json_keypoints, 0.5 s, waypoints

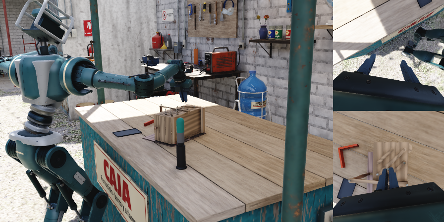R 523 -491 207, 39 5 -92, 11 -99 -1, 6. L 391 324 273, 11 -32 -94, -94 -34 0, 69. Base. Camera -1024 -1475 599, 79 56 -24, 57 -82 -3
{"right": {"points": [475.8, -497.0, 316.9, 521.4, -478.0, 206.8, 524.4, -503.9, 206.6]}, "left": {"points": [377.7, 361.8, 386.4, 349.4, 308.4, 273.5, 433.6, 338.8, 273.5]}, "base": [0.0, 0.0, 0.000]}

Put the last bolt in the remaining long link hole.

{"right": {"points": [493.4, -571.8, 307.5, 551.7, -533.3, 209.4, 560.1, -551.6, 209.3]}, "left": {"points": [377.7, 361.7, 386.4, 349.4, 308.4, 273.5, 433.6, 338.7, 273.5]}, "base": [0.1, 0.1, 0.000]}
